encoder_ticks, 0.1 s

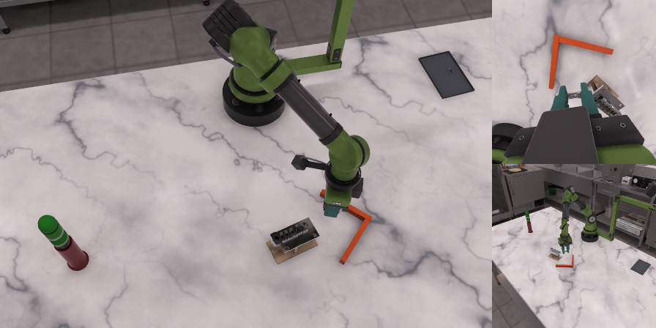R joints 33 36 61 110 -56 67 -42, 380 93 91, 0 0 -100, 93 -38 0, 27. Camera 816 -187 1096, -49 10 -86, 20 98 0
2426,2456,2736,3297,1414,2806,1576,27

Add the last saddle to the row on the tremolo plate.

2475,2482,2763,3280,1376,2836,1327,0
